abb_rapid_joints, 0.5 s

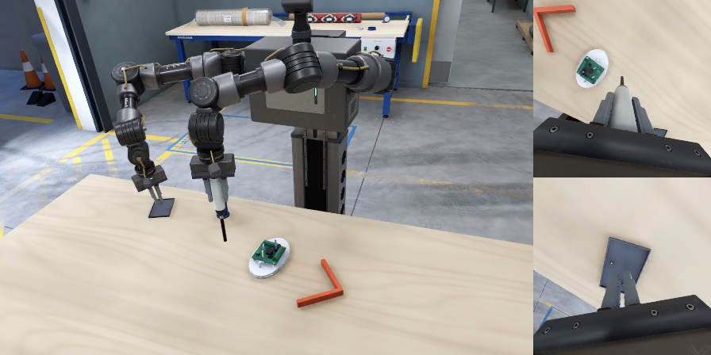R joints 92 61 -121 104 -64 0 -104, 413 -446 49, -11 5 -99, 82 -57 -12, 8. L joints 111 -15 -118 58 -72 35 9, 579 -48 257, 0 0 -100, 42 -91 0, 30. Torso joints 730. Base. Camera 1323 507 865, -75 -40 -52, -43 90 -7
T_ROB_R: MoveAbsJ [92.4,61.1,-121.5,104.0,-63.7,0.4,-104.1], vmax, fine, tool0;
T_ROB_R: g_MoveTo 8.0;
T_ROB_L: MoveAbsJ [111.3,-15.5,-118.2,57.6,-71.5,35.1,8.6], vmax, fine, tool0;
T_ROB_L: g_MoveTo 30.4;
Set_torso [729.9];
Set_base [0.0,0.0,0.0];

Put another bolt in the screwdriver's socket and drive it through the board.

T_ROB_R: MoveAbsJ [89.7,63.4,-116.9,102.2,-67.9,4.5,-68.1], vmax, fine, tool0;
T_ROB_R: g_MoveTo 9.0;
T_ROB_L: MoveAbsJ [111.3,-15.5,-118.1,57.6,-71.5,35.1,8.6], vmax, fine, tool0;
T_ROB_L: g_MoveTo 20.1;
